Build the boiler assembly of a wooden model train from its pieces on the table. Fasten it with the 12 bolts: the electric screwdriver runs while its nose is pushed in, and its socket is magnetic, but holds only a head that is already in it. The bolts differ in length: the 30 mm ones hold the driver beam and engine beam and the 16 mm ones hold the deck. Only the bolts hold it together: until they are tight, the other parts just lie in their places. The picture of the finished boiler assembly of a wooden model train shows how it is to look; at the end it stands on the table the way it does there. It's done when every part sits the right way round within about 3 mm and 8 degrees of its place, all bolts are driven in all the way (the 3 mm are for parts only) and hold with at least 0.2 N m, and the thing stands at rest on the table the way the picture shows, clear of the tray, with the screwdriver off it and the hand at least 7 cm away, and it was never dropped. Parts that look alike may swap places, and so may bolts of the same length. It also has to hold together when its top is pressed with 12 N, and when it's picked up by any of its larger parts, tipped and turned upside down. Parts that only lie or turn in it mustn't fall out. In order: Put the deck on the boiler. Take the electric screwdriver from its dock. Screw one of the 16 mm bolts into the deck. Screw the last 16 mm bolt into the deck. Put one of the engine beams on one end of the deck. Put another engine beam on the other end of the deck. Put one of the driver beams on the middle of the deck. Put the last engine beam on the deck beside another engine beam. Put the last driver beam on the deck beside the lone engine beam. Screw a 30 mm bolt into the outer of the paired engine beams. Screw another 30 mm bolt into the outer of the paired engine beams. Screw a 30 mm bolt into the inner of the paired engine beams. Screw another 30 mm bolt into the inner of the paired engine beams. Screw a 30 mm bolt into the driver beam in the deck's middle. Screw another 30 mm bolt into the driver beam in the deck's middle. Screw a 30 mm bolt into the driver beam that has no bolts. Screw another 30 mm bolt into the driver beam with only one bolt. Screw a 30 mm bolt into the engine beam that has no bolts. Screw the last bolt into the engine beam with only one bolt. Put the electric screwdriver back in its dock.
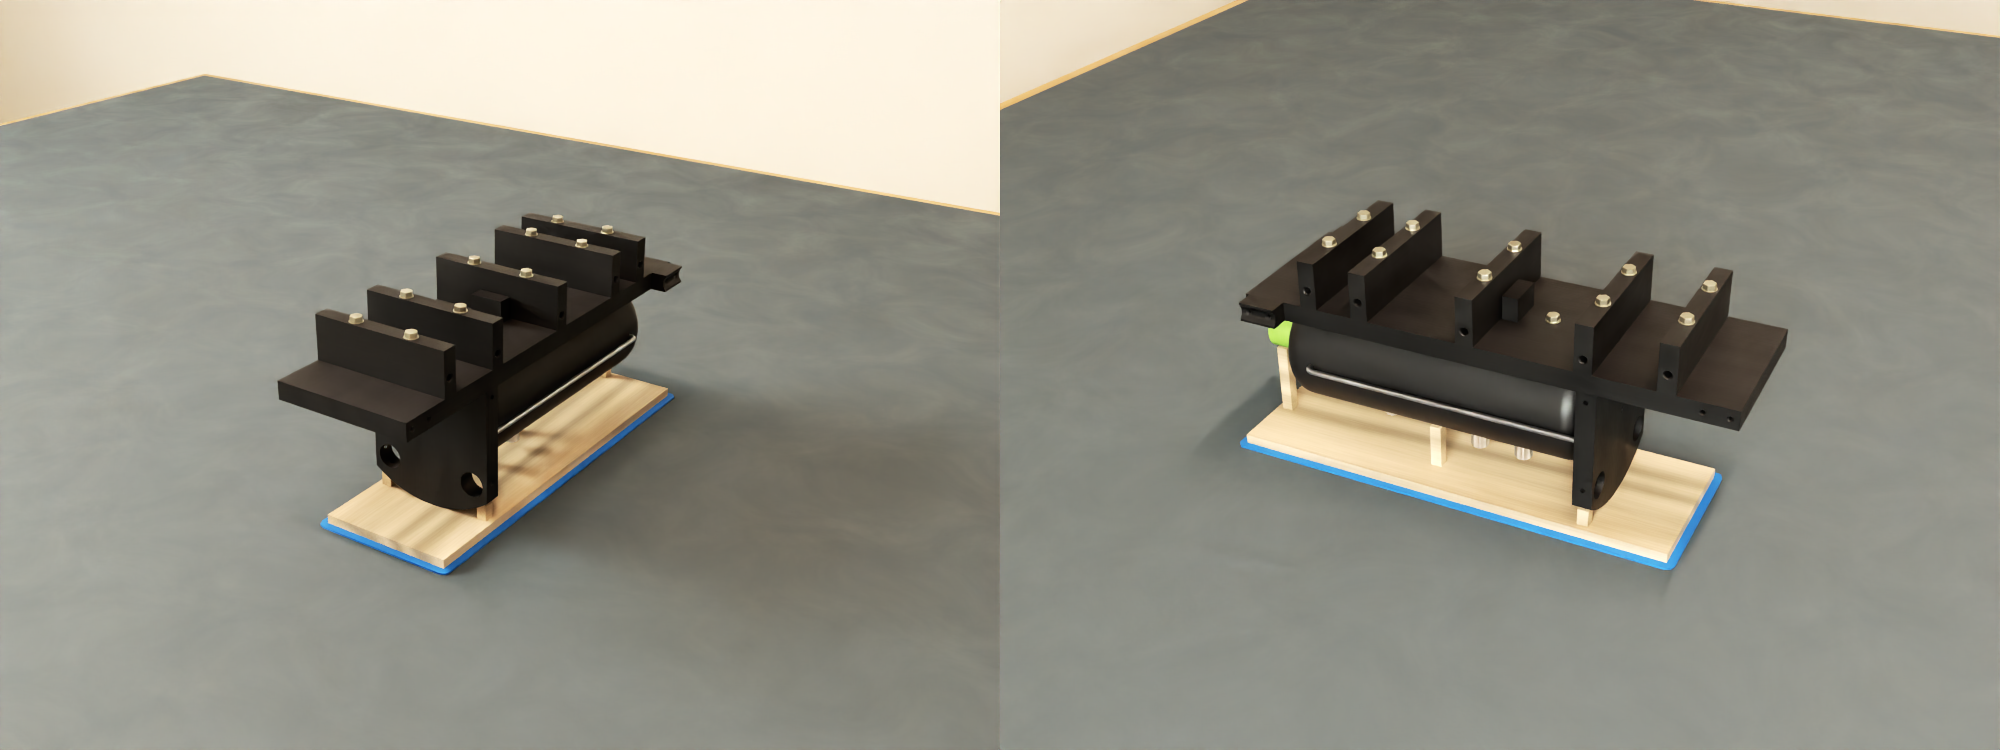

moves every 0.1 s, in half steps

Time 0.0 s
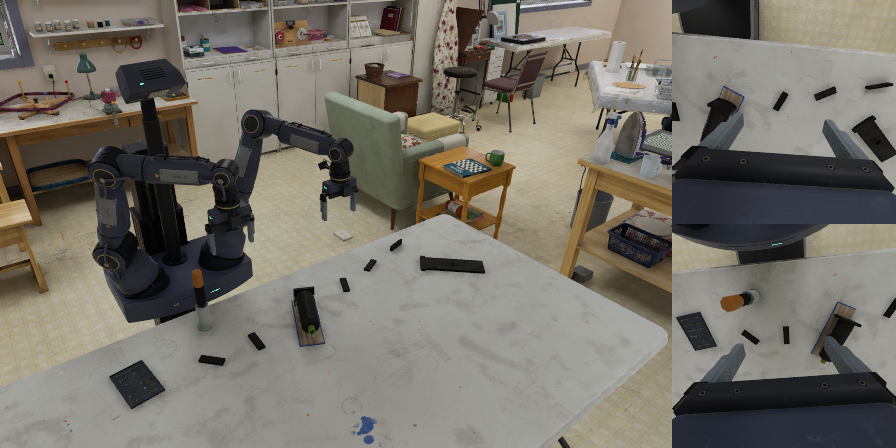C529 R421694562500600501581500558110e342633565 L499701626499600500581500558110e430633661

R498498501 L498498501
hold
hold
hold
hold
hold
hold
hold
hold
hold
hold
hold
hold
hold
hold
hold
R496500501
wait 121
R498492501 L496492501
R498480501e500482500 L496480501e500482500
R496466501e500464500 L496466499e500464500
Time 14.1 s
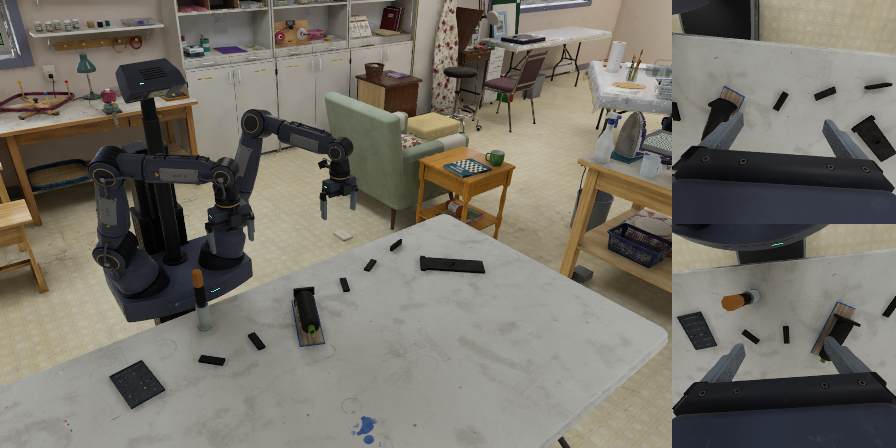C529 R421692562500600501581500558110e343632566 L499700626499600500581500558110e430632661

R496456499e500450500 L498454501e502452499
R496446499e500444500 L498444501e502444499
R498438501e499436498 L498438501e502436499
R498436501e501430498 L496436499e502430501
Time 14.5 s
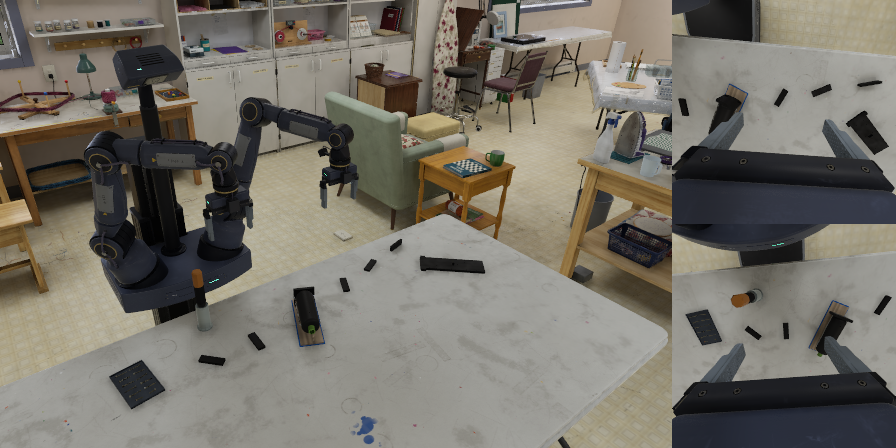C529 R421680562500600501581500558110e342621566 L499688626499600500581500558110e429622660

R496436501e501422496 L496436501e503422503
R498440501e502418493 L498440501e505418503
R498450501e502418493 L498446501e507418504
R498458501e502422491 L498456501e508424506
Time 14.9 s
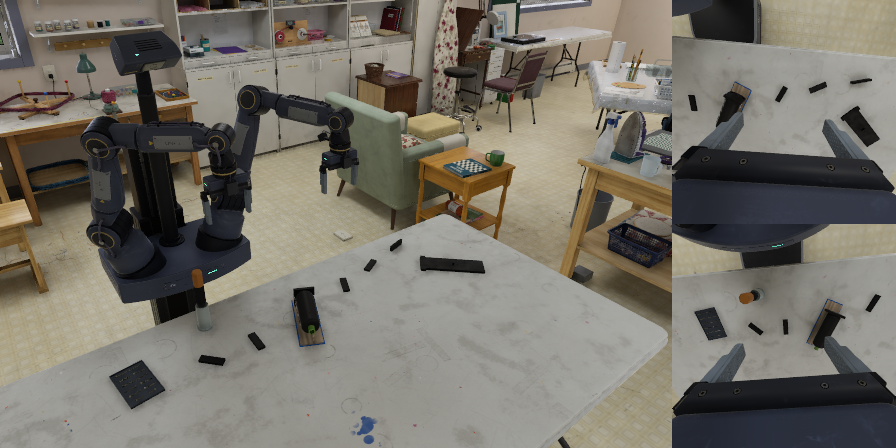C529 R421667562500600501581499558110e342611567 L499675626500600500581500558110e429611660

R496472501e502436491 L496472501e509436508
R498486501e502452491 L496486501e508454506
hold
hold
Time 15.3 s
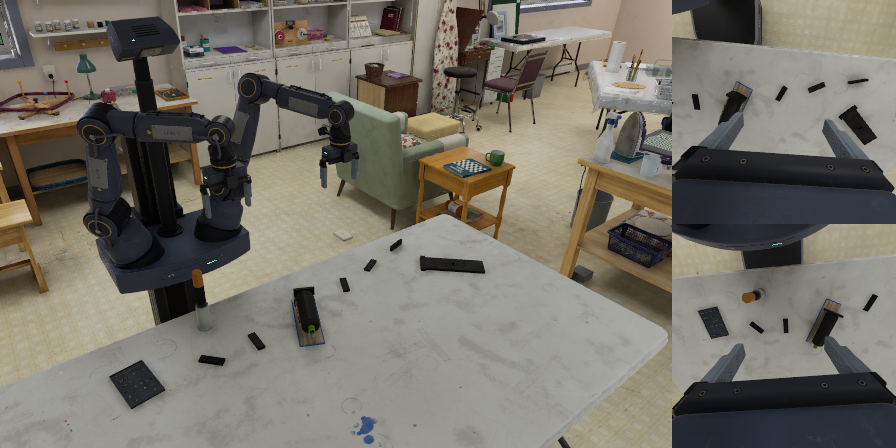C529 R421664562500600500581500558110e343603565 L499672626499600501581500558110e430603660

R496498499
hold
hold
hold
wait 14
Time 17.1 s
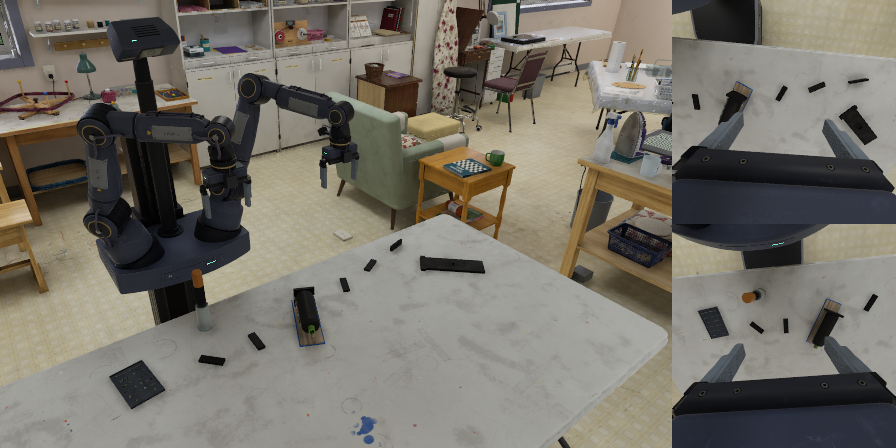C529 R421664562500600501581500558110e342603565 L499672626499600500581500558110e429604660

hold
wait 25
B500503500
B501511500
B503521500
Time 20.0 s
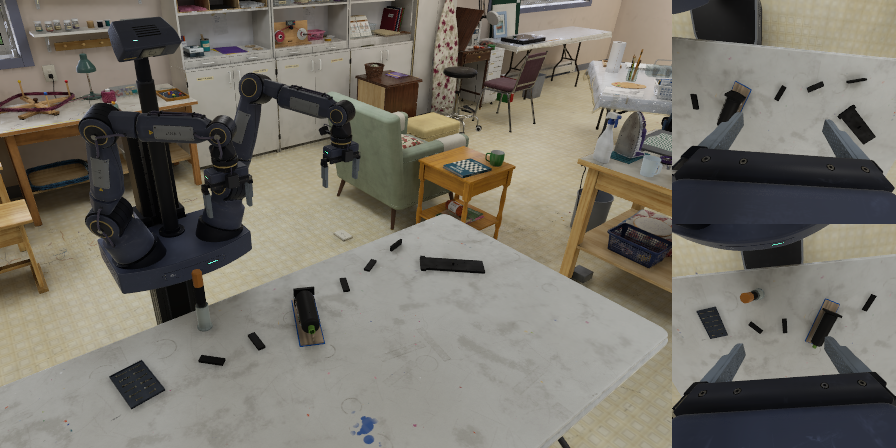C529 R423664563500600501581500558110e344603567 L501671627500600501581500558110e431604662

B505531501
L503500503 B506540501
B506547500
B507555500
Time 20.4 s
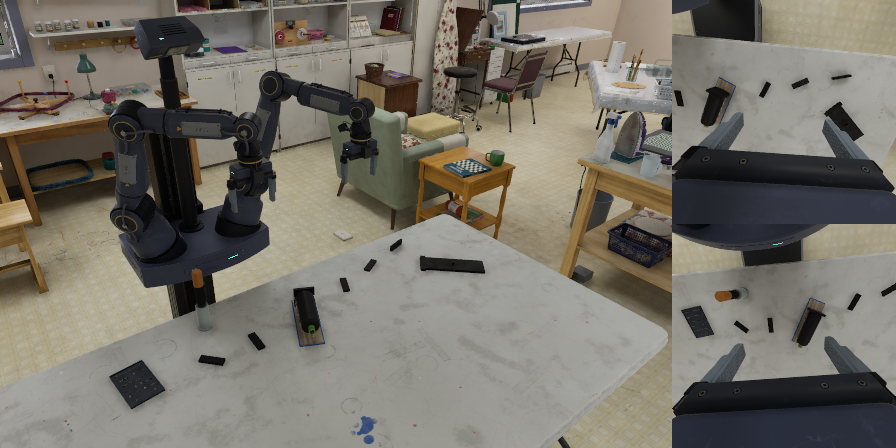C529 R440664572500600501581500558110e359603574 L518671636499600501581500558110e446604669

R499498504 B508561501
B509565501
B509566501
B509566501
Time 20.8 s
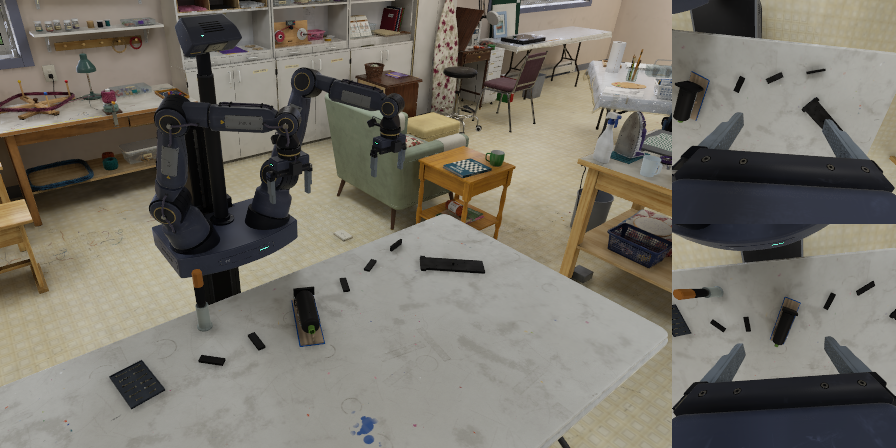C529 R466664586500600501581500559110e384603588 L544672650499600500581500559110e471604683

B509564501
B508559501
B507554501
B507549501
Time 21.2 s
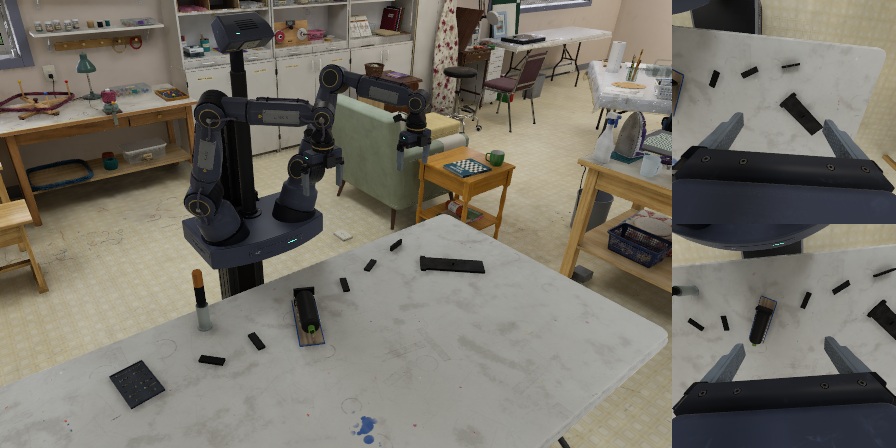C529 R489664598500600501581500559110e408603600 L567671663499600500581500559110e494603696

B506540500
B504531500
B503521500
B501510500
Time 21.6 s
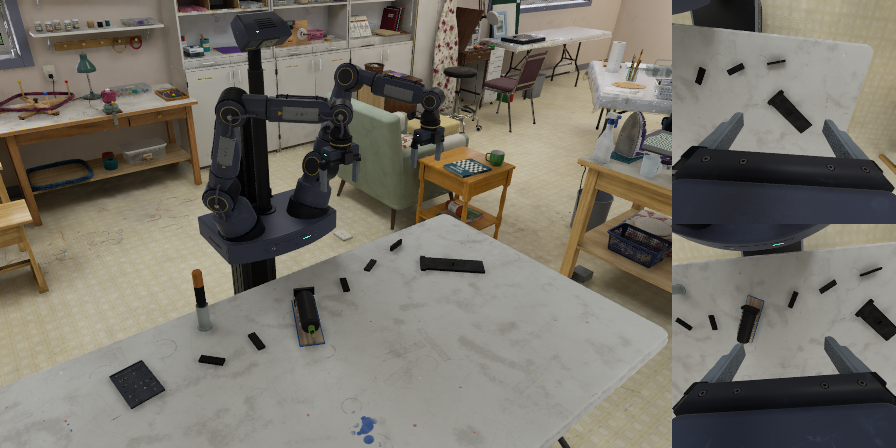C529 R500664604500600500581500559110e420603607 L578672669499600500581500559110e507603703

hold
hold
hold
hold
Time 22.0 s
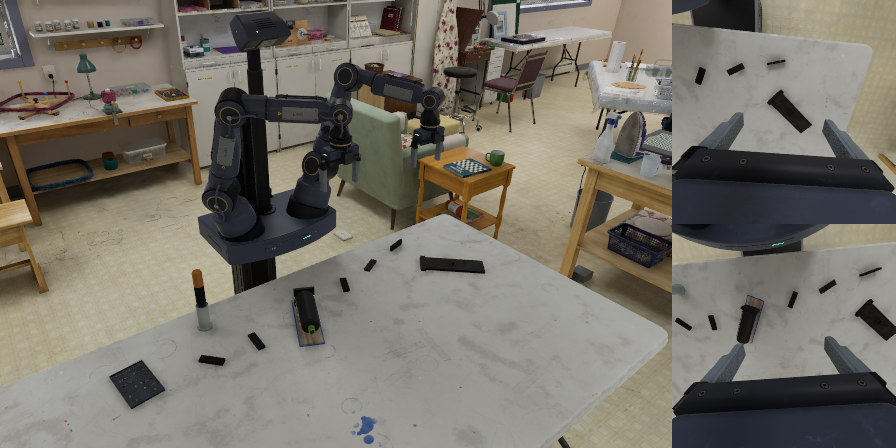C529 R500664604500600501581500559110e421603607 L578671669499600500581500559110e508603703

hold
hold
hold
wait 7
L498502501500504500500
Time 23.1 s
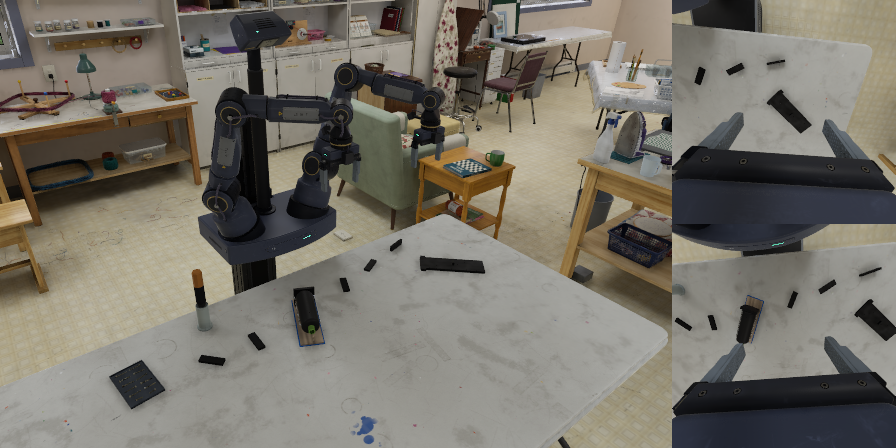C529 R500664604500600501581500559110e421603608 L578671669499600500581500559110e508604703

L501510498500510500500
L507522494500520500500
L513538488500532500500
L518552484500544500497
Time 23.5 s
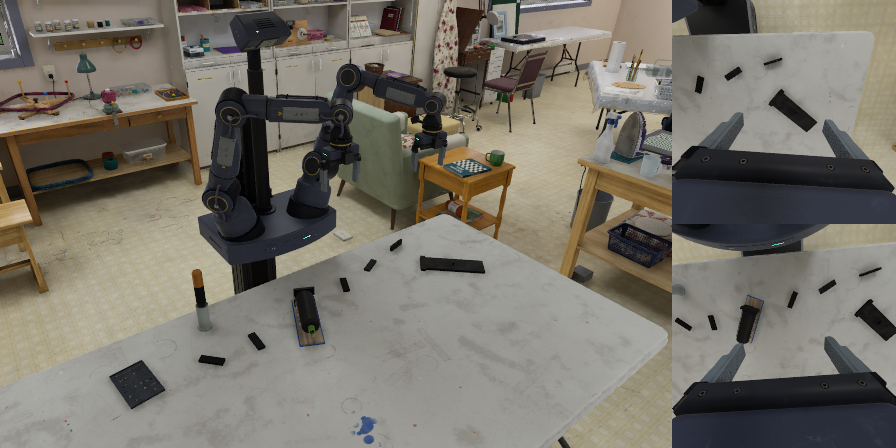C529 R500664604500600501581500559110e421603607 L580677667499600500589501546110e510604701

L522564481499554498500
L525570478499558498495
L527572478500560500500
L526570480500558500500
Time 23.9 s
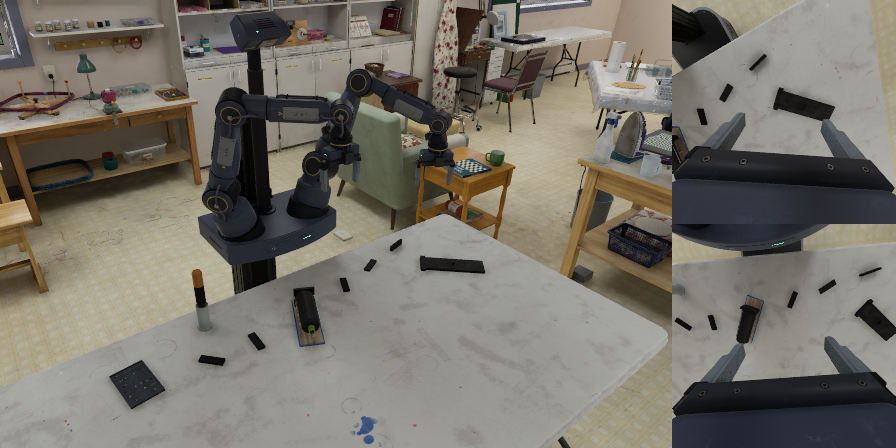C529 R500664604500600501581500559110e421603608 L586692663499600501600501504105e520607695

L525570478499558498500
L523568479499558498500
L522570481499560498500
L524570481498562499496
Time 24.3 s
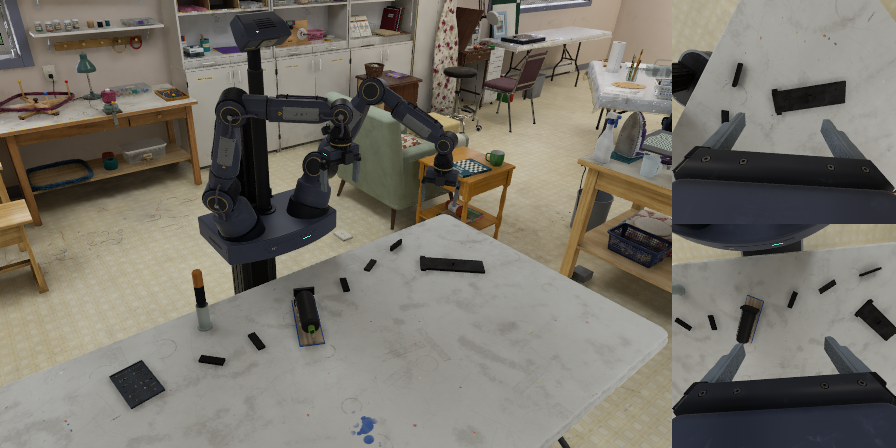C529 R500664604500600501581500559110e421603608 L592709658499600501592501460105e530613690

L526570480498560501500
L528570480500558500495
L527574478499560498500
L526570480499560498500
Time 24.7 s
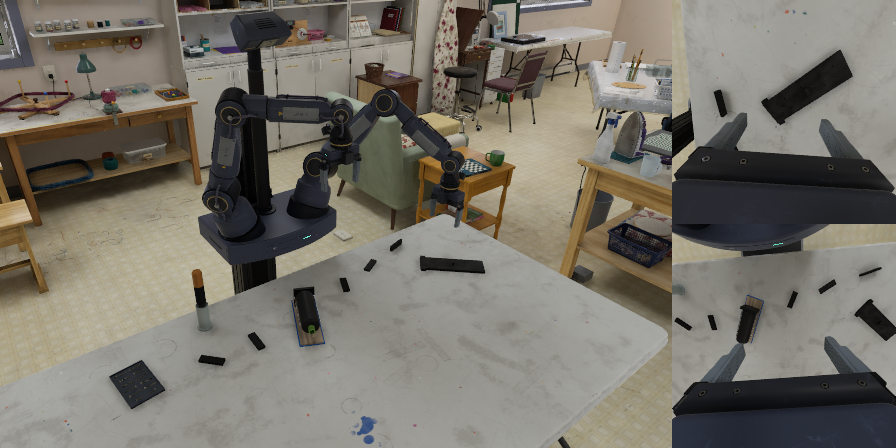C529 R500664604500600501581500559110e421603608 L598725654499600500564501423100e541623686

L526572480499560498500
L525570478499558498500
L526568480499558498500
L524564481500556500500
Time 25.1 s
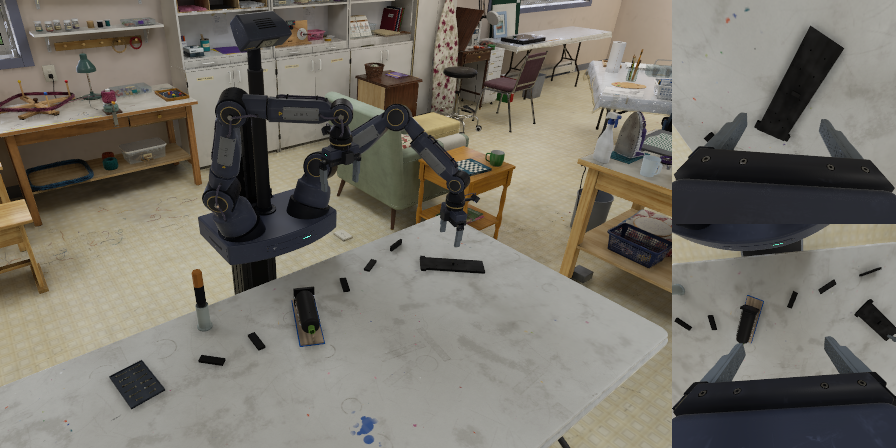C529 R500664604500600501581500559110e421603608 L604741649499600500524500403100e551635683

L520560482500552500500
L515548487499540498500
L508532491499526498500
L502516493498514499500
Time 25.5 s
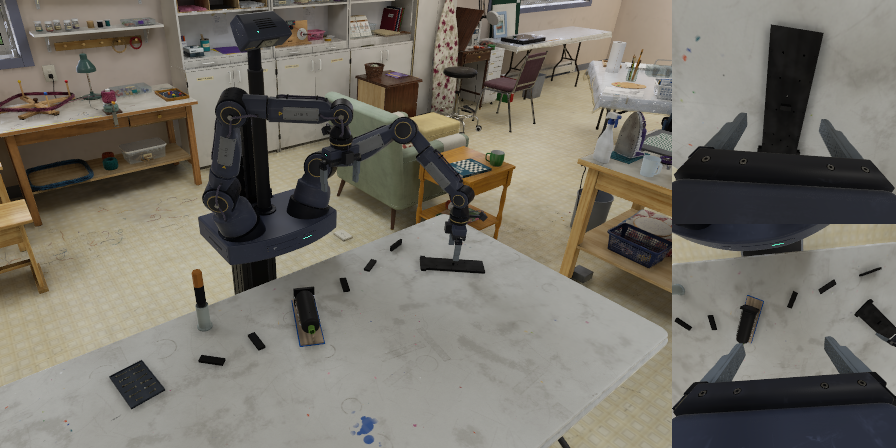C529 R500664604500600501581500559110e421603608 L608752646499600501494500400100e557645681

hold
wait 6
L498498501
hold
hold
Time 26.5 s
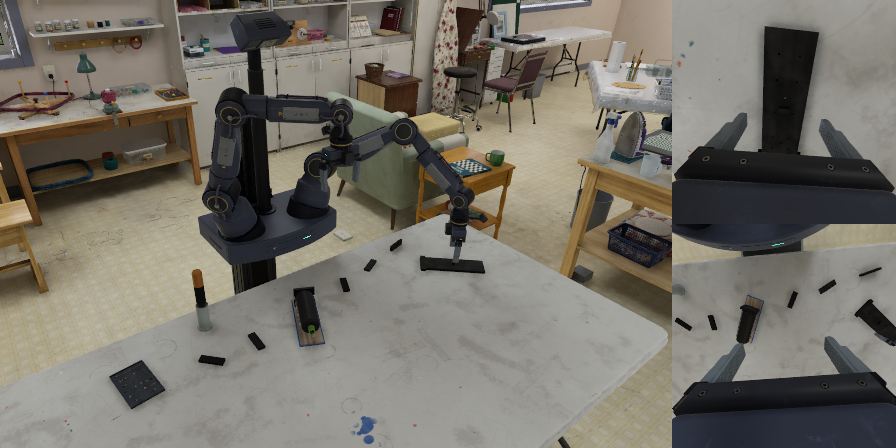C529 R500664604500600501581500559110e421603608 L609753646499600500490500401100e558646681

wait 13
L496504501
L496510501
L499520502
L499532502
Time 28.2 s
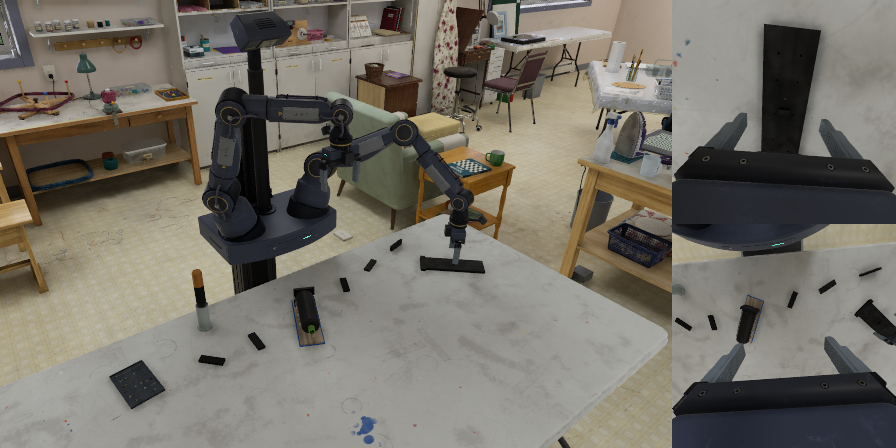C529 R500664604500600501581500559110e421603608 L609756646499600500490500400100e558648681

L496538501
L496538499
L496532499
L496522501
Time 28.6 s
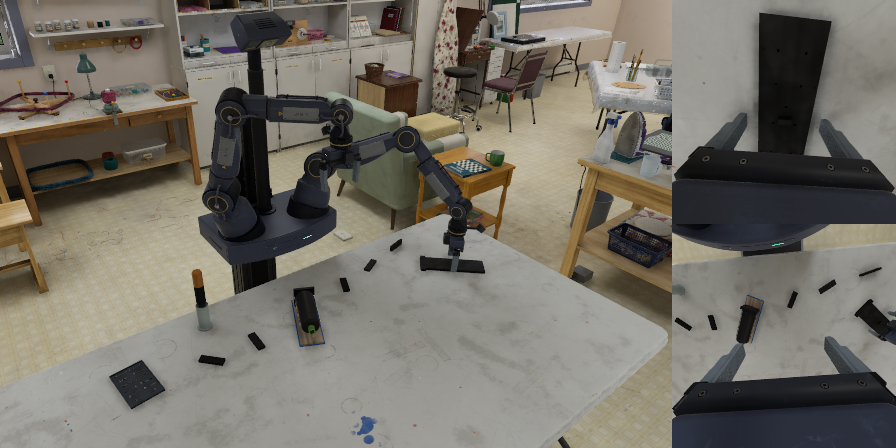C529 R500664604500600501581500559110e421603608 L608765646499600500490500400100e561653679

L498512501
L499504498
L498502499
L496500501500502500500
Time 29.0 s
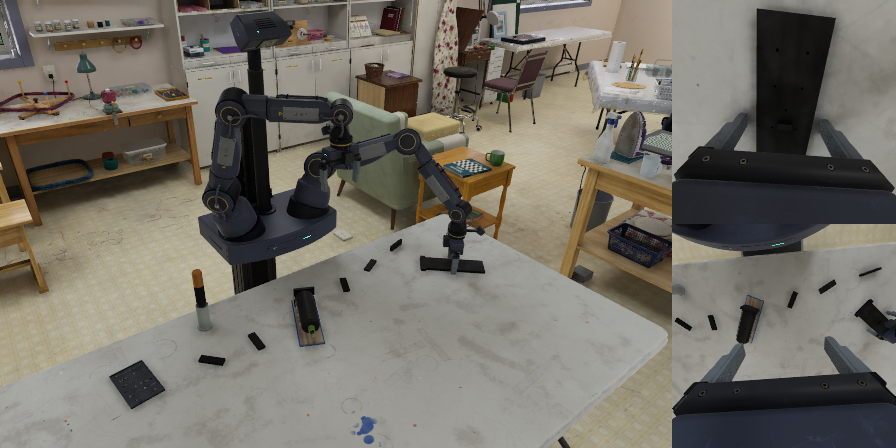C529 R500664604500600501581500559110e421603608 L608767646499600500490500400100e561655679

L496498501
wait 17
L498498501500500500460
hold
hold
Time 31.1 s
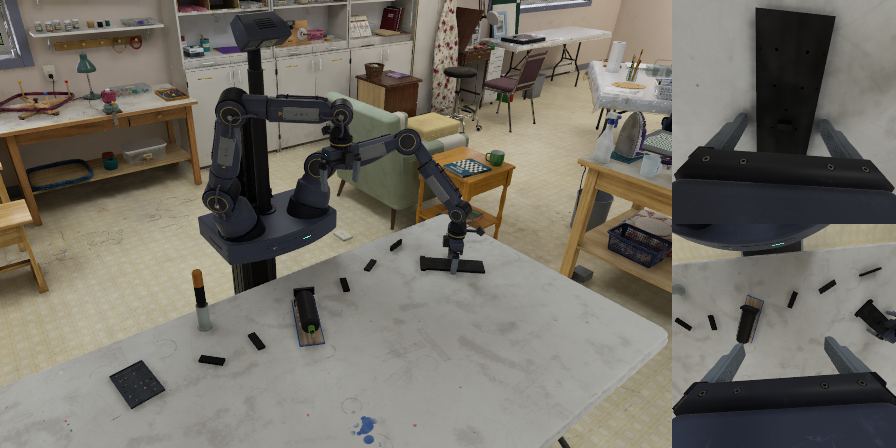C529 R500664604500600501581500559110e421603608 L608767646499600500489500401100e561655679

hold
hold
hold
hold
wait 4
